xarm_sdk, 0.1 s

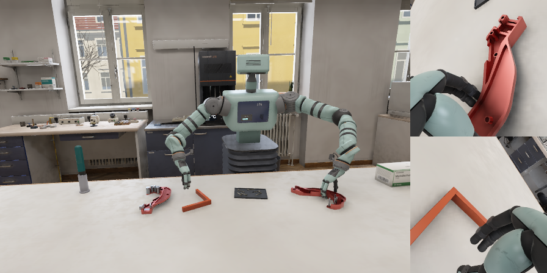R 491 -409 61, 1 -4 -100, 95 31 0, 29, tips 12 19 104, 18 60 105, 3 61 105. L 567 227 20, -6 11 -99, -39 91 12, 59, tips 12 -4 104, 18 -75 105, 3 -76 105. Base. Camera 1517 -369 515, -97 5 -22, 6 100 -3
right.set_servo_cartesian([491.2, -409.0, 61.4, -179.8, 2.3, 108.1])
right.set_gripper_position(309)
right.move_thumb(12.4, 18.5, 104.3)
right.move_index(17.8, 60.4, 105.0)
right.move_middle(3.1, 60.5, 104.9)
left.set_servo_cartesian([567.3, 227.4, 20.4, 172.8, -0.4, -156.6])
left.set_gripper_position(625)
left.move_thumb(12.3, -3.6, 104.1)
left.move_index(17.6, -75.2, 105.2)
left.move_middle(3.4, -75.7, 105.2)
base.move(0.0, 0.0, 0.0)

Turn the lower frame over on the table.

right.set_servo_cartesian([491.1, -409.0, 61.4, -179.8, 2.3, 108.2])
right.set_gripper_position(311)
right.move_thumb(12.6, 18.3, 104.3)
right.move_index(17.8, 60.5, 105.0)
right.move_middle(3.2, 60.6, 104.8)
left.set_servo_cartesian([567.5, 227.2, 20.8, 173.1, 0.0, -156.6])
left.set_gripper_position(628)
left.move_thumb(12.3, -3.4, 104.1)
left.move_index(17.5, -75.4, 105.2)
left.move_middle(3.4, -75.6, 105.1)
